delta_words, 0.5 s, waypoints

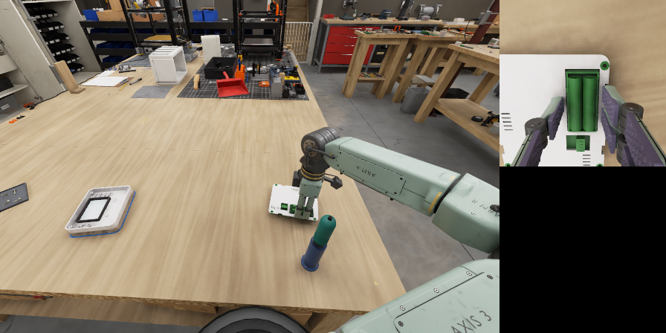R 170 527 400, -1 100 -1, -21 -1 -98, 42. Base. Camera 568, 0 66 75, 100 0 0

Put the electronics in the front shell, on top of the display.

R down 6 B500500500
